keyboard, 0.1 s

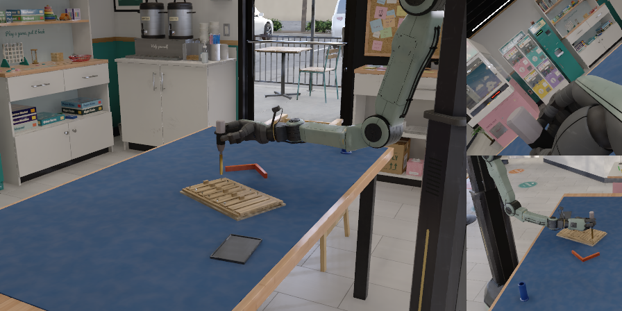R -42 455 1803, -89 21 -40, -42 -5 91, 23, tips 20 37 148, 31 80 149, 8 79 148, -13 51 68. Base. Camera 637, 0 28 96, 100 1 0

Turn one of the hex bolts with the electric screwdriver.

> x15
